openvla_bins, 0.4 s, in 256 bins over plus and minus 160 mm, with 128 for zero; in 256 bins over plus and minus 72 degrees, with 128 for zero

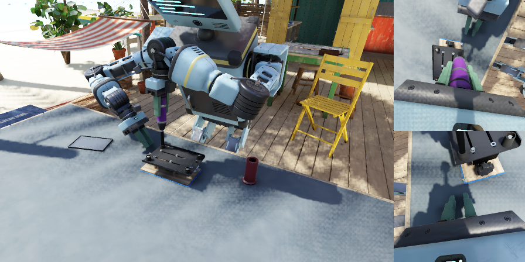R -193 48 1030, 56 82 8, -47 40 -79, 19. L -124 -71 899, -7 88 46, 49 -37 79, 33. Base. Camera 566, 4 -88 -47

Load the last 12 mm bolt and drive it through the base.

128 128 128 128 128 128 45 128 128 128 128 128 128 1 128 128 128
